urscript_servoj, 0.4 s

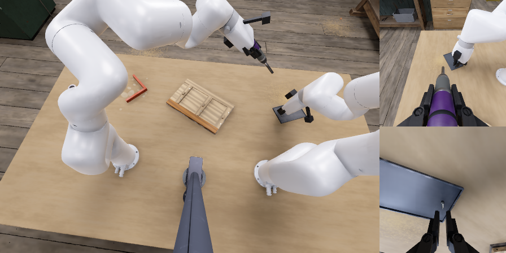R joints 37 -11 -58 162 2 20 113, 381 -411 47, 13 13 -98, -69 72 1, 11. L joints 81 18 -44 101 72 50 -91, 473 -180 311, 0 -78 -63, -100 0 0, 29. Camera -100 7 785, 41 5 -91, 12 -99 0
servoj([0.6496, -0.1883, -1.0134, 2.8218, 0.0378, 0.3406, 1.9757]) # right
rq_move(223) # right
servoj([1.4115, 0.3117, -0.7716, 1.7705, 1.2540, 0.8794, -1.5807]) # left
rq_move(171) # left

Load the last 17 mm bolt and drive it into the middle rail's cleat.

servoj([0.9704, -0.2697, -1.4055, 2.8632, 0.2730, 0.2070, 1.6615]) # right
servoj([1.4110, 0.3105, -0.7714, 1.7709, 1.2557, 0.8801, -1.5821]) # left
rq_move(255) # left
